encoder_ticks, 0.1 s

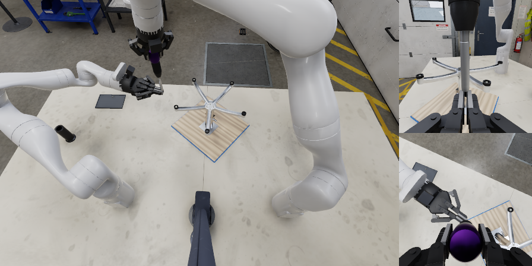R joints 45 38 -37 44 37 87 136, 445 188 1167, 33 17 -93, 43 -90 -1, 36. L joints -59 79 -68 99 -14 64 114, 447 210 985, -17 -98 -9, -99 17 0, 2. Camera -93 4 1570, 51 3 -86, 6 -100 0
2556,2477,1626,2553,2469,3034,3600,36,1381,2945,1279,3175,1883,2771,3346,2

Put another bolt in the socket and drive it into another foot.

2554,2475,1625,2566,2469,3021,3594,27,1381,2989,1278,3169,1872,2781,3361,0
